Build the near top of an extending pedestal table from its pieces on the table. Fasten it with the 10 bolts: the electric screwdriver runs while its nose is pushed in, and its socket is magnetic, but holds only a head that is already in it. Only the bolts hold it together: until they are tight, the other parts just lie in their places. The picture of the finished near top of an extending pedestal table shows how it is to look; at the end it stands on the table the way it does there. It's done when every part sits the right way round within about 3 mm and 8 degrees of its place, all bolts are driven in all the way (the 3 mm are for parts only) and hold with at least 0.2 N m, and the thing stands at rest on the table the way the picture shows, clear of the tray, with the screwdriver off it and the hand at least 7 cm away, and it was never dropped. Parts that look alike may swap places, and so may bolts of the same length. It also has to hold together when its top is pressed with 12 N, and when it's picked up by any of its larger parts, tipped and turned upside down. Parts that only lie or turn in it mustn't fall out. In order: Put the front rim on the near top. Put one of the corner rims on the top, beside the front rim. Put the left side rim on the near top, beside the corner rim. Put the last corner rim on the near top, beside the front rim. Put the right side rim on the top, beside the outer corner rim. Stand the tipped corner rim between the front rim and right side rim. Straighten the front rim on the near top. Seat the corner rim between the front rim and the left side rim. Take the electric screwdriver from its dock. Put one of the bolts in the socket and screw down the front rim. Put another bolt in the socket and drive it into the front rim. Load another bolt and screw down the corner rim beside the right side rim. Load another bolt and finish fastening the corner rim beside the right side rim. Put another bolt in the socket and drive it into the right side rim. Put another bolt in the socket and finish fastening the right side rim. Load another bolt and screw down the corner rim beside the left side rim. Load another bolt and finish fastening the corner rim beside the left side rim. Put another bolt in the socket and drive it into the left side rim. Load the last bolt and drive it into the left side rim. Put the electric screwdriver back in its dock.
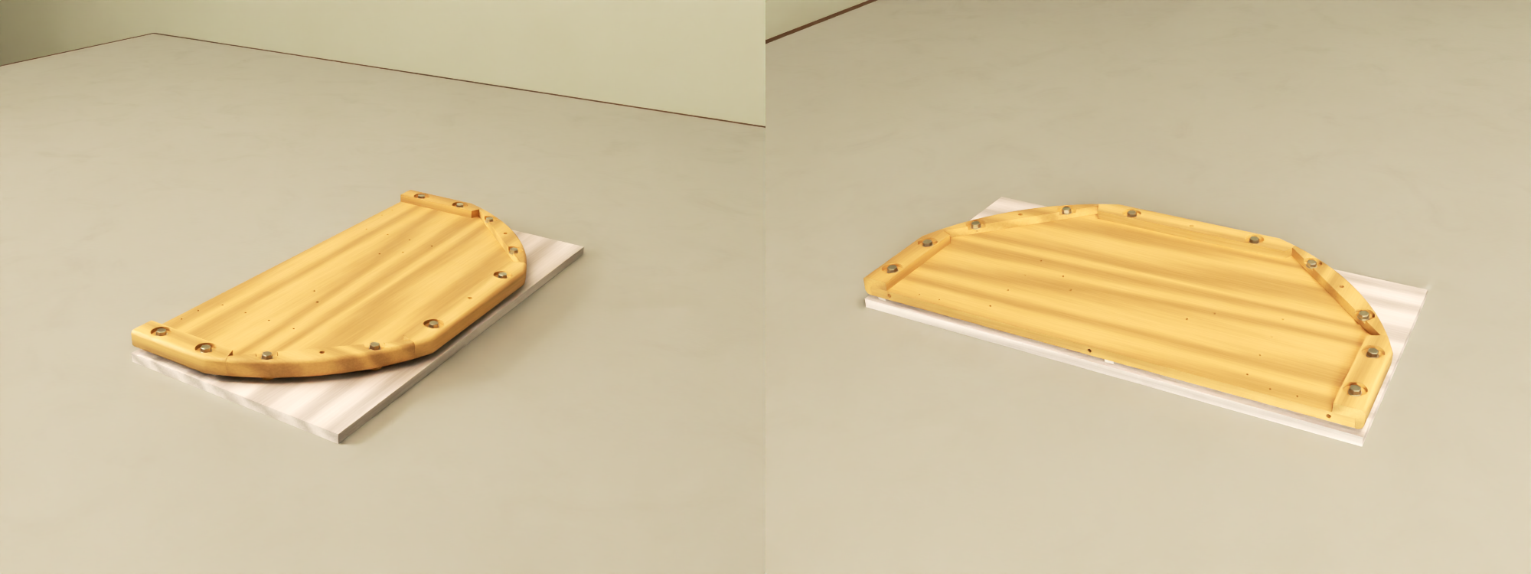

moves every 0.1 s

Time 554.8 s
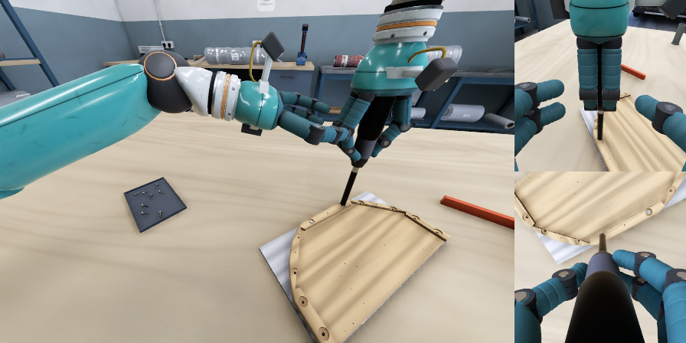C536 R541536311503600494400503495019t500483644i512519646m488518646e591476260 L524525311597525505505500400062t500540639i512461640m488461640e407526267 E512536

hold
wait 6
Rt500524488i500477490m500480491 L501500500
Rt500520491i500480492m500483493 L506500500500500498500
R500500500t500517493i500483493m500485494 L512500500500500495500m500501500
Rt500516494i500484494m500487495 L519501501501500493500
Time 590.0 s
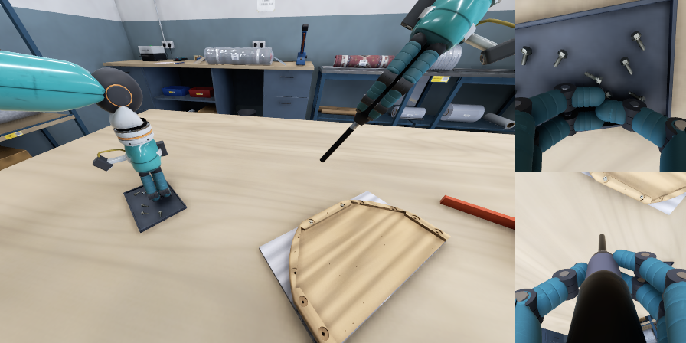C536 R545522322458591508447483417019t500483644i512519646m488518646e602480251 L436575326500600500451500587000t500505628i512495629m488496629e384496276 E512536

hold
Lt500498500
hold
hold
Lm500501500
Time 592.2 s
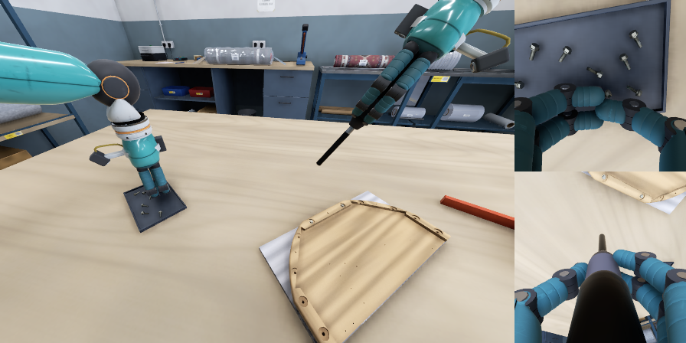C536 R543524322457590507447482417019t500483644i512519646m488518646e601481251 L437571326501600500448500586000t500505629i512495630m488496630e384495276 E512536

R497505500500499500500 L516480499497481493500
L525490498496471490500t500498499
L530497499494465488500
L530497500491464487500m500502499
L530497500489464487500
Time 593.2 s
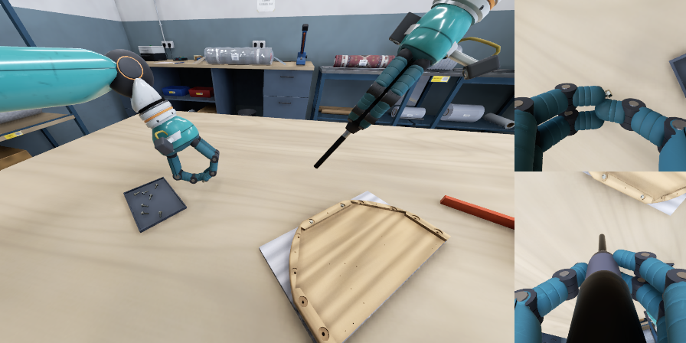C536 R543526322457590507448482417019t500483644i512519646m488518646e600482252 L466563325543590492410541483000t500505629i512496630m488496630e391505276 E512536

L532497498479468490500
L532499497478470490500t500496497i500504498m500503498
L532499499476471490500t500495497m500504498
L531499500474472491500i500505498
L530498501473473491500
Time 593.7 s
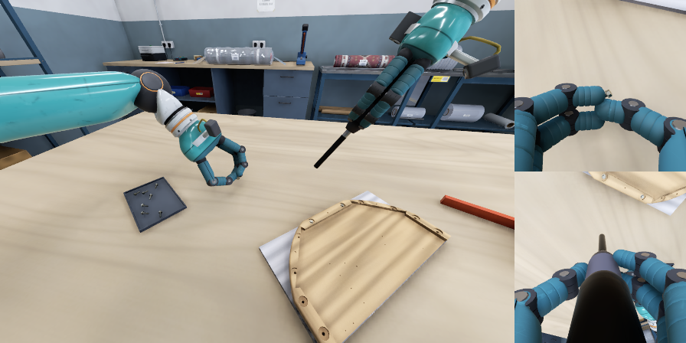C536 R543526322457590507448482417019t500483644i512519646m488518646e600482252 L487562324566574487452529417000t500504629i512496630m488497630e399513275 E512536

L531498499472474491500i500504498
L530498499470476491500t500496497m500503499
L530498499469478491500
L531498499468479492500
L531498499467481492500
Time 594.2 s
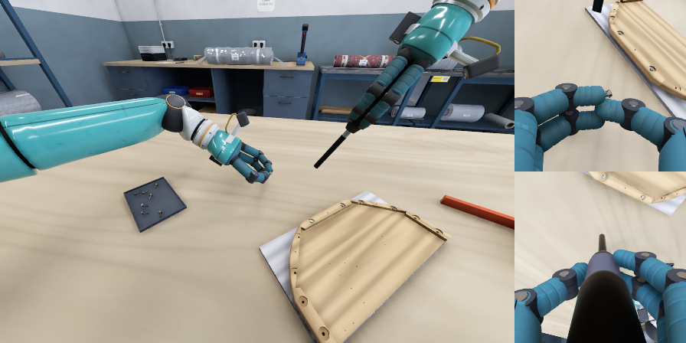C536 R543526322457590507448482417019t500483644i512519646m488518646e600482252 L504560323583553484495478403000t500504629i512496630m488497630e410521274 E512536

L532498499466482492500e524508500
L531498500466484493500i500503498
L530500499472488494500
L529504495479492496500
L524504496489496498500
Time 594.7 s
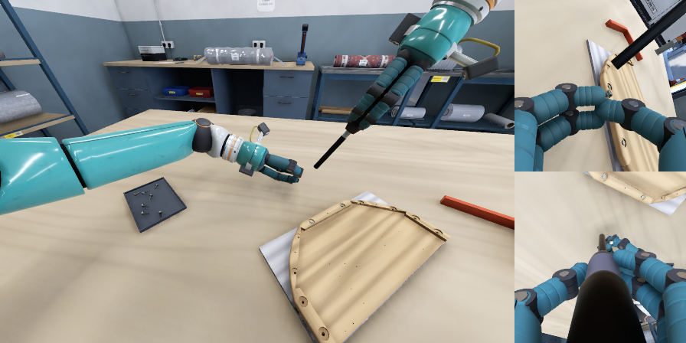C536 R543526322457590507448482417019t500483644i512519646m488518646e600482252 L522560322593533482512428431000t500504629i512496630m488497630e424525274 E512536

L517503498496499499500
L508502499
hold
hold
L500500500
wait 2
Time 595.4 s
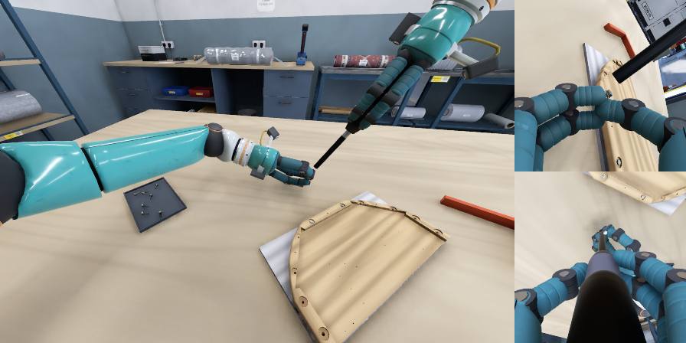C536 R543526322457590507448482417019t500483644i512519646m488518646e600482252 L526561321593531482512426434000t500504629i512496630m488497630e428525274 E512536

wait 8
R500500498
R499501496
R499502495
R499502496
R498502498
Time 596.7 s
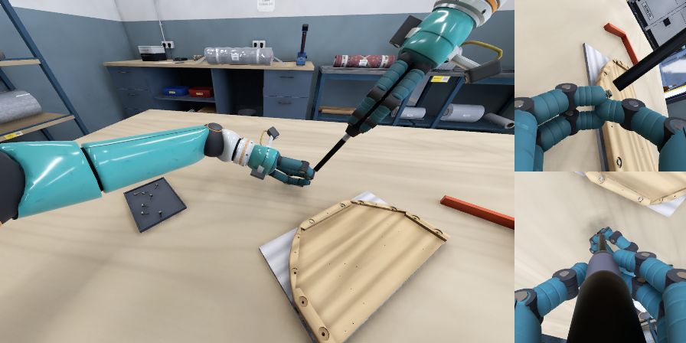C536 R542527321457590507448482417019t500483644i512519646m488518646e601483251 L526561321593532482512426434000t500504629i512496630m488497630e428525274 E512536

R498503500
hold
R499501500498503500500
R500500500495509501500
R500500500492517502500
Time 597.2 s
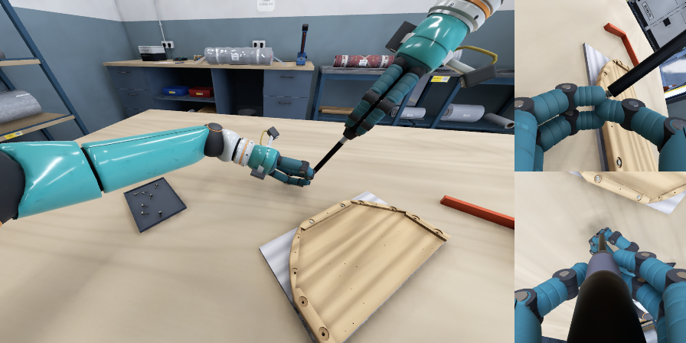C536 R541528321457590507443479421019t500483644i512519646m488518646e601483251 L526561321593532482512426434000t500504629i512496630m488497630e428525274 E512536

R500500500488525502500
R501500499484531503500
R501501499483534503500
R501501499482536503500e502497499
R500500500482537503500
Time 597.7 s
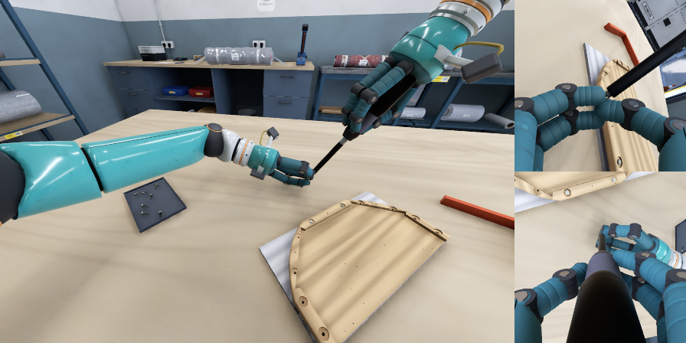C536 R542529320456590506414460467018t500483644i512519646m488518646e601483250 L526561321593532482512426434000t500504629i512496630m488497630e428525274 E512536

R500500500483534503500
R501500500485529503500
R501500500491518502500 Lt500496498
R500499500501498500500
R499499501510480498500 Li500504498
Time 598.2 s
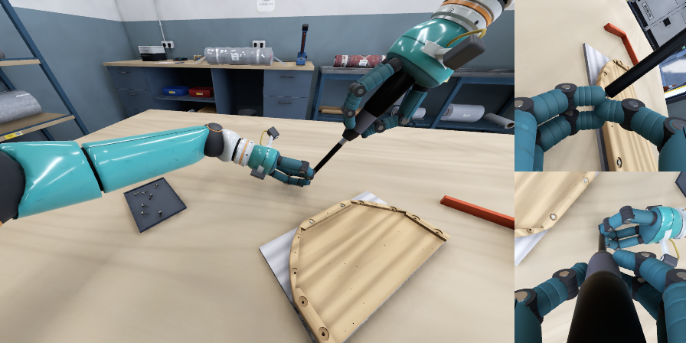C536 R542529320455589506412454516019t500483644i512519646m488518646e601483250 L526561321593532482512426434000t500504629i512496630m488497630e428525274 E512536

R499500501516470497500
R499500501518465497500
R499499500518464497500e500498501 Lt500497498i500503498
R498499500518464497500 Lm500502499
R498500501519463497500
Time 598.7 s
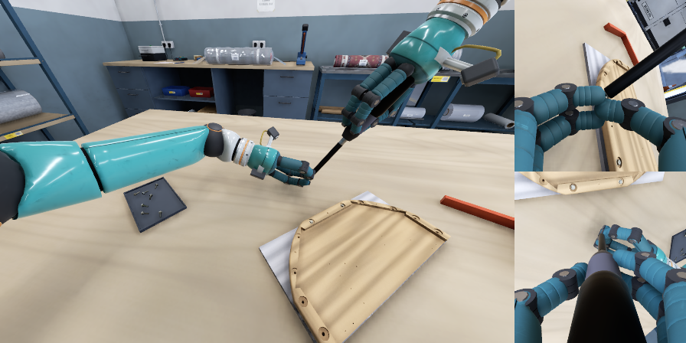C536 R541529321456590506419464454018t500483644i512519646m488518646e601483251 L526561321593531482512426434000t500504629i512495631m488497630e428525274 E512536

R498500501518466497500
R499500500514472497500 Lt500494496i500506497m500505497
R500499500508485499500 Lt500496498i500504498m500503498
R500500500498504501500 Lt500498499i500503499m500502499
R501501500490520502500 Lt500498498
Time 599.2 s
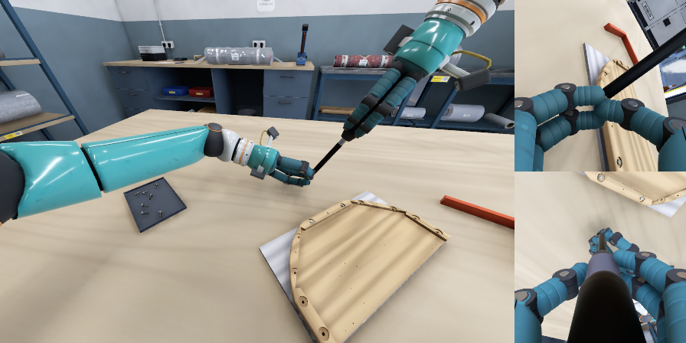C536 R541529321457590507445480419018t500483644i512519646m488518646e600484251 L526561321593532482512426434000t500504629i512495631m488497630e428525274 E512536

R500501500486529502500
R500500500484532503500e501496500
R500500499483534503500
R500500499484533503500
R500501499486529503500
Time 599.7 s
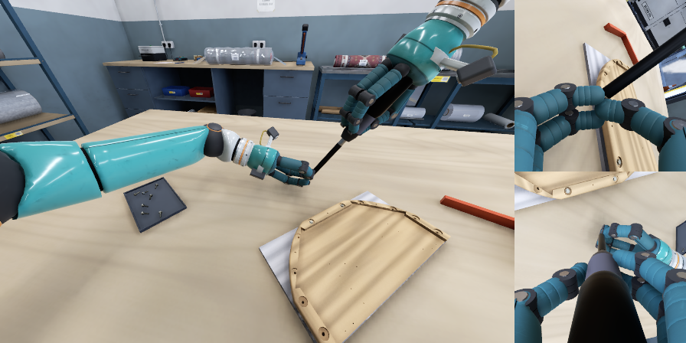C536 R541529321456590506413460472018t500483644i512519646m488517646e601484251 L526561321593531482512426434000t500504629i512495631m488497630e428525274 E512536

R500501500489522502500
R500500500494511501500
R499500500
hold
hold
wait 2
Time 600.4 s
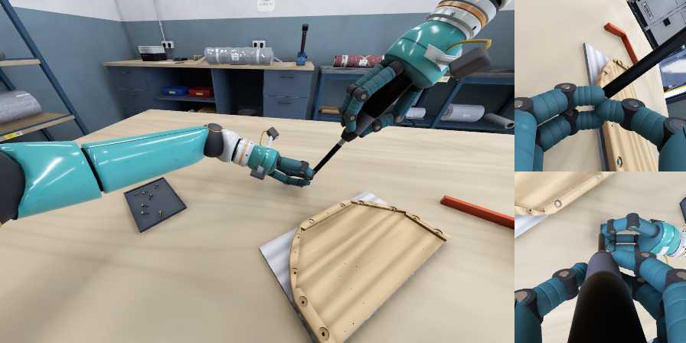C536 R541530321456590506410456494018t500483644i512519646m488517646e601484251 L526561321593531482512426434000t500504629i512495631m488497630e428525274 E512536

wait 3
Lt500500499i500500499m500499499
Lt500506500i500496500m500494500
Lt500510501i500492500m500491500
Lt500510501i500492500
Lt500508501i500493500
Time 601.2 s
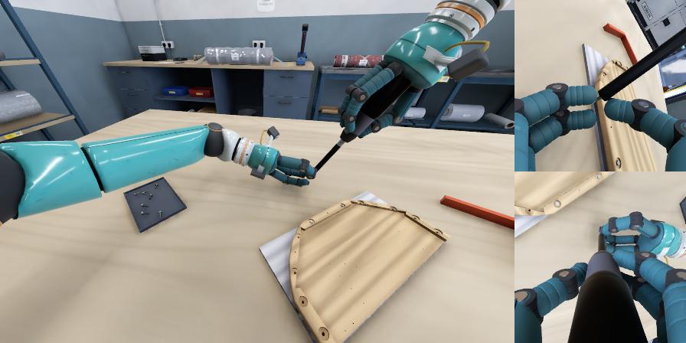C536 R541530321456589506410456494018t500483644i512519646m488518646e601484251 L526560321593531482512426434008t500513630i512488630m488489630e428525274 E512536

Lt500503500i500497500
Lm500499500
Lt500501500i500499500m500497500
hold
R501498500
R502497500
R502495500
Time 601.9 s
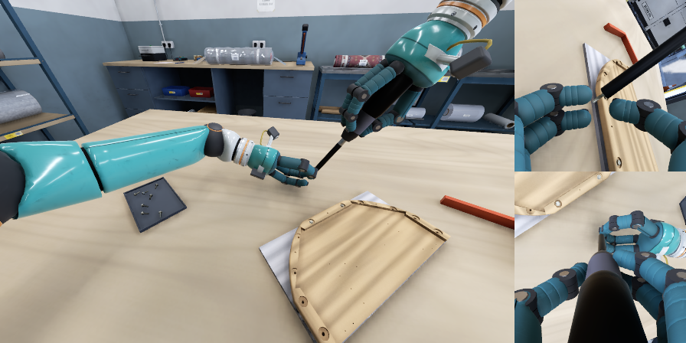C536 R542529321456589506410456494018t500483644i512519646m488518646e601484251 L526561321593531482512426434014t500516630i512485631m488485630e428525274 E512536

R503493499
R504492499
R503494499
R502495499
hold
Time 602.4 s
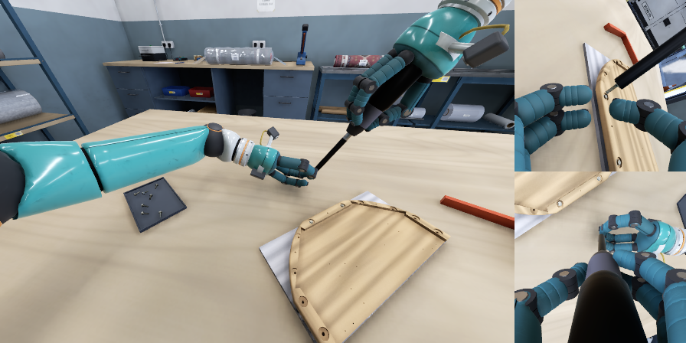C536 R543526320456589506410456494018t500483644i512519646m488518646e602482250 L526561321593532482512426434014t500516630i512485631m488485630e428525274 E512536

hold
hold
hold
hold
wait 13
R501496499 L497499501
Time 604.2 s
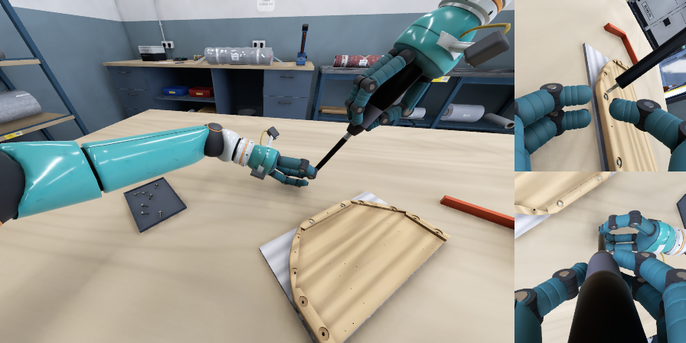C536 R543526320456589506410456494018t500483644i512519646m488518646e602482250 L526561321593532482512426434014t500516630i512485631m488485630e428525274 E512536

R503492498 L492497502
R498491490499501498500 L483492500502500499500t500502500i500498500m500498500
R488493477498503495500 L473486495505501499500
R478496467497505492500e506490497 L469479486509504498500t500506500i500494500m500494500
R471499461496506490500 L472475475515506496500
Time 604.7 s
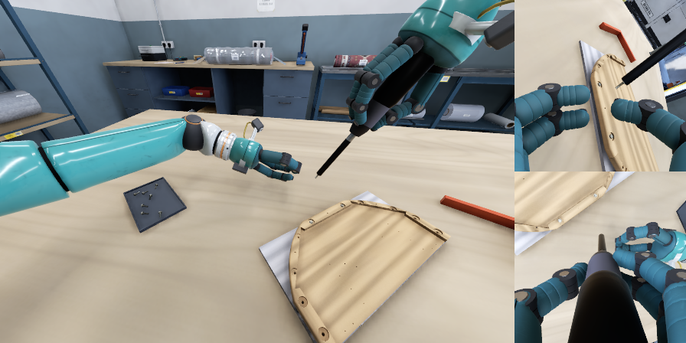C536 R539523311462592505407462499018t500483644i512519646m488518646e604479248 L515554319593531482510431428019t500518629i512483631m488483630e416526271 E512536

R469501459495506489500 L476473468518507494500t500507500i500493500m500493500
R469501460495507489500 L478470465519507494500t500506500i500494500m500494500e461500480
R469500461496507490500 L479470464519507494500t500506500i500494500m500494500
R469501461497506490500 L479471464519507494500t500507501i500493500m500493500
R470503461496507490500 L478473464519508494500t500505500
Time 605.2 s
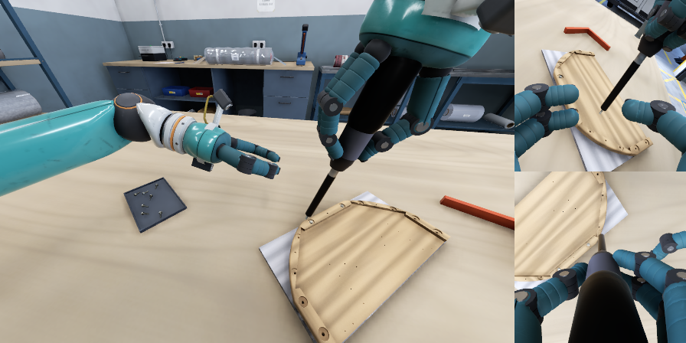C536 R522525289482598502402482513018t500483644i512519646m488518646e598476254 L503539300594528482494461408037t500528630i512474631m488474631e394527259 E512536

R471503462497507490500 L477473464519507494500t500507502i500492502m500493502
R476507470498505492500 L477474465518507494500t500504500i500495501
R485514483498503495500 L479476467518507494500t500506506i500492507m500492507
R493516493 L487482473515505495500t500505506i500494507m500494507
R499514498 L500490481509503497500t500506508i500495507m500495507
